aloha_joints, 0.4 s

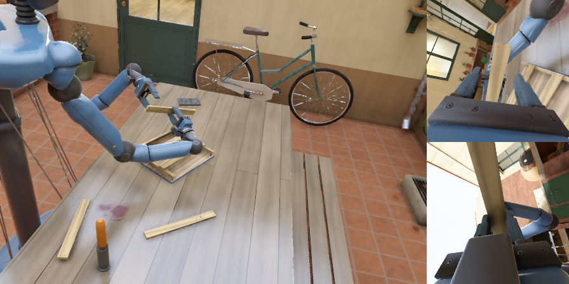R joints 16 27 67 112 -103 30, 580 -146 259, 0 94 34, -34 32 -88, 34. L joints -15 23 113 65 -94 68, 488 -105 310, 0 -94 -34, -34 32 -88, 68. Torso joints 598. Base. Camera -210 -1428 1065, 54 65 -54, 81 -58 12
[-0.267, 0.407, 1.970, 1.141, -1.649, 1.188, 0.73, 0.274, 0.477, 1.166, 1.949, -1.799, 0.518, 0.36, 0.598, 0.000, 0.000, 0.000]

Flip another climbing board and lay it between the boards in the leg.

[-0.336, 0.405, 1.934, 1.083, -1.588, 1.174, 0.55, 0.273, 0.477, 1.167, 1.949, -1.798, 0.518, 0.00, 0.598, 0.000, 0.000, 0.000]
